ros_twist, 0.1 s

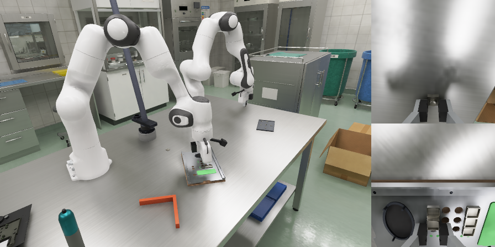R 414 1 29, 1 2 -100, 77 -63 -1, 15. L 181 780 19, 0 0 -100, -16 99 0, 14. Camera 964 -655 585, -64 65 -41, 73 69 -5

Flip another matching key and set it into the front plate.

right_twist: {linear: {x: 0.003, y: 0.002, z: -0.006}, angular: {x: 0.00, y: 0.00, z: 0.00}}
right_gripper: {position: 0.000}
left_twist: {linear: {x: -0.003, y: 0.000, z: -0.010}, angular: {x: 0.00, y: 0.00, z: 0.00}}
left_gripper: {position: 0.014}
